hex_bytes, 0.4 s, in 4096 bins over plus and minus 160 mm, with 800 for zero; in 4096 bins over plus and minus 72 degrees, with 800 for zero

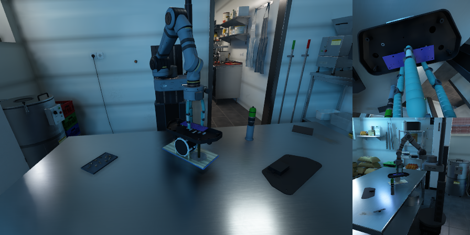R 76 364 809, 1 100 -1, -97 1 23, 66. Base. Camera 512, -2 37 93, 100 5 0

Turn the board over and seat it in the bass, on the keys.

8008048767FF7FF7F38F8800800800
